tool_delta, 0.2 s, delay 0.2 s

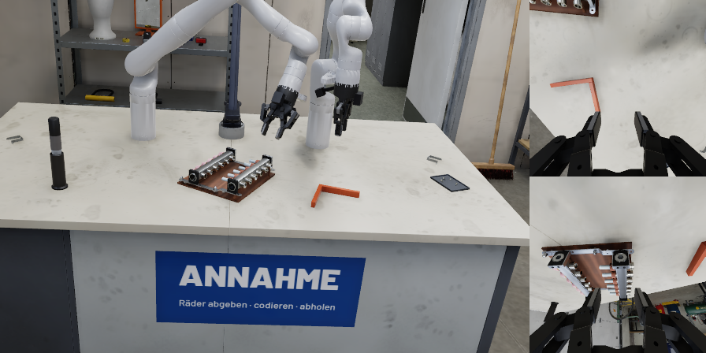R 71 661 1779, -30 82 -48, 85 0 -53, 48. L 286 609 1718, 0 100 0, 39 0 92, 48. Camera 1566, 3 42 91, 100 -7 0

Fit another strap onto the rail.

R469487500515517524501 L460525512500500469500
